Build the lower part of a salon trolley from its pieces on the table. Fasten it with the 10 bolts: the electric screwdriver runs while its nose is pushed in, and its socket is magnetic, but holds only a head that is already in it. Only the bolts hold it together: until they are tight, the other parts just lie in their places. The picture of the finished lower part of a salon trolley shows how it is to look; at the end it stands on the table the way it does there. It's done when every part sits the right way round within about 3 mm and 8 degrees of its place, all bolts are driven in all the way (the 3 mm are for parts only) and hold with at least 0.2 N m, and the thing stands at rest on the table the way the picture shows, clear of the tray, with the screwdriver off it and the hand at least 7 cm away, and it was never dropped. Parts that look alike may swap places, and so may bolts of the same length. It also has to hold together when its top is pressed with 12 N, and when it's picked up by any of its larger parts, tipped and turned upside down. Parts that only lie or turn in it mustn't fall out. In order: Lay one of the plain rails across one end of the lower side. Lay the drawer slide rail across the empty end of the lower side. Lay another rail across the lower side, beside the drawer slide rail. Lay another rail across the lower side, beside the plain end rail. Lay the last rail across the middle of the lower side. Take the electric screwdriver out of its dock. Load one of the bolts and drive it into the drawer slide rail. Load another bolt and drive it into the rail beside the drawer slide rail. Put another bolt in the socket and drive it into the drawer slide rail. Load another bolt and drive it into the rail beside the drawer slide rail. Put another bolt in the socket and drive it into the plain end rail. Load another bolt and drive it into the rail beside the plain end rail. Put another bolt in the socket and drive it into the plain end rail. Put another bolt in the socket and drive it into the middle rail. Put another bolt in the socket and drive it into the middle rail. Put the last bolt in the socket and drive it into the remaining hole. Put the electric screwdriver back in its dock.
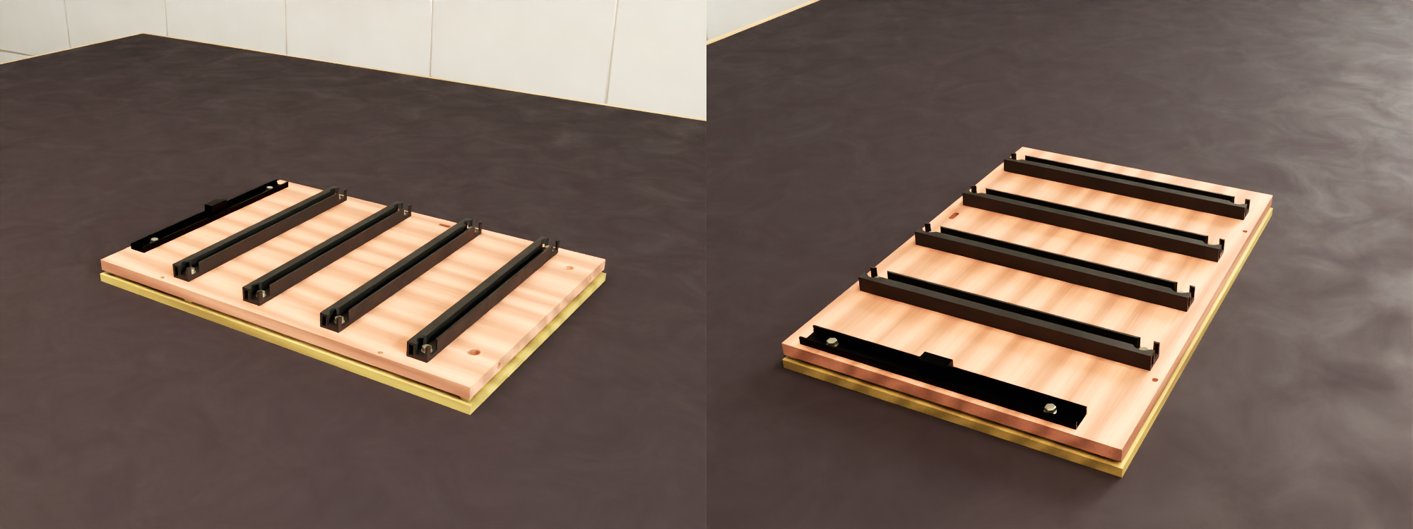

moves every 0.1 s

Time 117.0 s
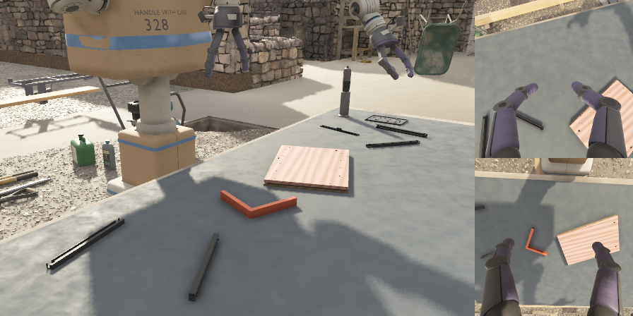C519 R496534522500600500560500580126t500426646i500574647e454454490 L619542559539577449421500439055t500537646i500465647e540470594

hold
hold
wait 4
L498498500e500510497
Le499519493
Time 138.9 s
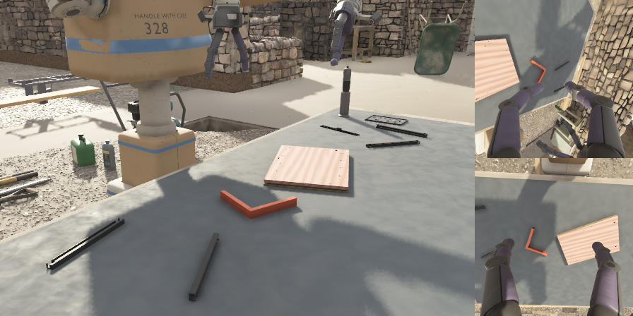C519 R496534522500600500560500580126t500426646i500574647e454455491 L559524516467569435480428434035t500526646i500474646e548479605

L478498507498520492500e494485491
L481498508498519493500
L484498507499516495500e493488491
L490500505500509497500
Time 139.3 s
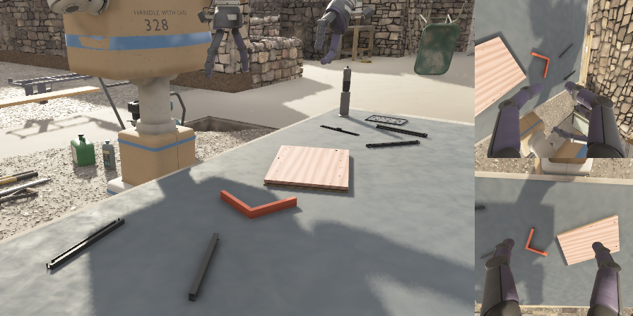C519 R496534522500600500560500580126t500426646i500574647e454455491 L553524518458571443458429443035t500526646i500474646e546474602

hold
hold
L497499501
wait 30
R499500500 L497500501
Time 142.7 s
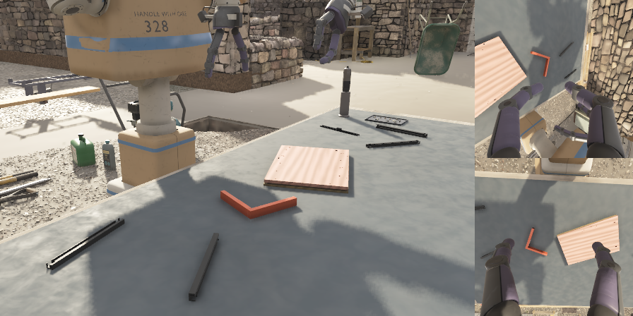C519 R496534522500600500560500580126t500426646i500574647e454455491 L553524518458571443457430443035t500526646i500474646e546473602

R499505500e503512498 L497505501e501504502
R498513500e504522497 L497513502
R498521500e503527498 L497521502e503518506
R498526500e502529499 L497527501e503523505
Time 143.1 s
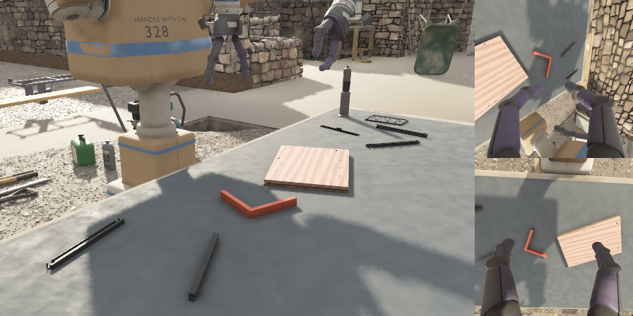C519 R496540522500600500560500580126t500426646i500574647e455462490 L552530518458571443457430443035t500526646i500474646e547478605

R498528500e501531500 L497529501e503526504
R498531500e501533500 L498530501e502529503
R499530500e500533500 L498530501e502529503
R499527500e499530501 L498527501e501527503
